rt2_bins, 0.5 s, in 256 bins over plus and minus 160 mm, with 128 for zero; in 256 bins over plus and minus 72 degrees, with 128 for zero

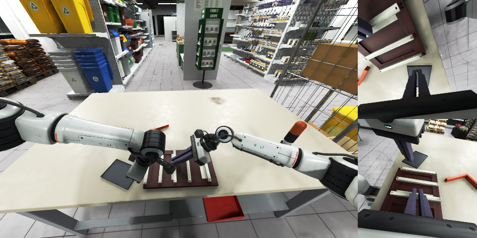R 471 -7 38, 3 75 -66, 100 -3 1, 8. L 423 156 52, 19 42 -89, -95 32 -6, 6. Base. Head -4 38. Camera 155 -6 531, 79 -5 -61, -7 -100 0

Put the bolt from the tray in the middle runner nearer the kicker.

0 128 128 128 128 128 128 237 119 81 131 94 134 136 255 128 128 128 128 128
